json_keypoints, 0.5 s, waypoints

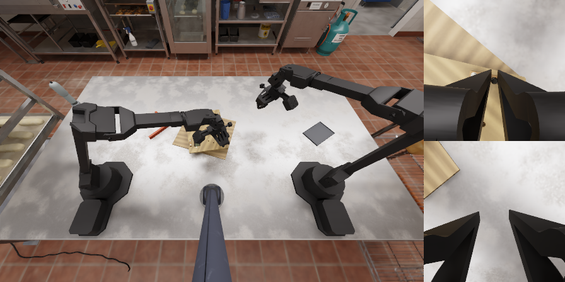R 399 -241 901, 13 11 -98, 64 -76 0, 30. L 262 -64 825, 12 -36 -93, -94 -33 0, 6. Head 0 60. Camera -93 0 1412, 50 0 -87, 0 -100 0
{"right": {"points": [382.4, -254.3, 1019.3, 382.6, -222.2, 901.0, 414.7, -260.2, 901.2]}, "left": {"points": [247.6, -20.9, 936.3, 249.9, -68.0, 825.2, 274.5, -59.4, 825.1]}, "head": [0.001, 1.046]}

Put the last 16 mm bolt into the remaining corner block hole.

{"right": {"points": [382.5, -254.4, 1019.4, 382.5, -222.2, 901.1, 414.5, -260.3, 901.2]}, "left": {"points": [247.5, -21.0, 931.8, 252.8, -67.1, 820.6, 271.7, -60.5, 820.6]}}
